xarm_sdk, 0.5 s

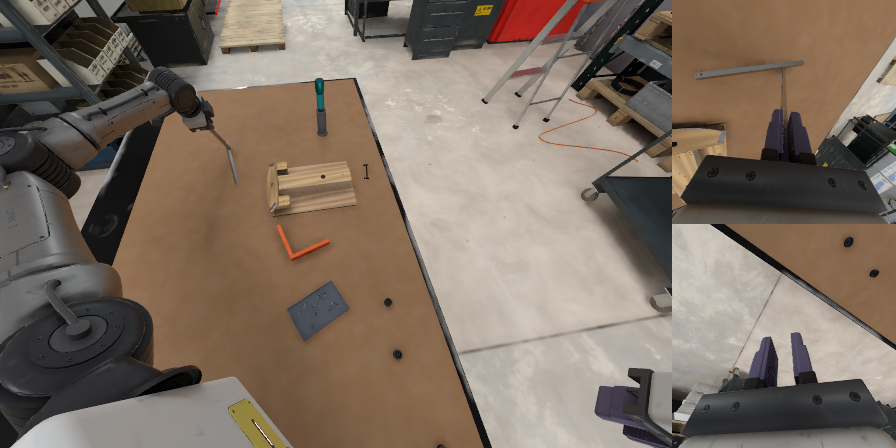R 390 -270 312, 0 0 -100, 0 100 0, 20. L 435 774 201, 29 37 -88, 52 71 47, 7. Base. Head 40 60. Camera 211 43 668, 38 32 -87, 64 -77 0
right.set_servo_cartesian([390.0, -270.1, 312.3, 179.9, 0.1, -179.7])
right.set_gripper_position(181)
left.set_servo_cartesian([435.2, 774.4, 200.8, 151.9, 0.6, 143.6])
left.set_gripper_position(66)
base.move(0.0, 0.0, 0.0)
head.move(39.9, 60.0)

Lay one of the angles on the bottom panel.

left.set_servo_cartesian([381.6, 792.6, 200.8, 152.2, 0.6, 148.7])
left.set_gripper_position(0)
base.move(0.1, 0.0, 0.0)
head.move(39.8, 60.0)
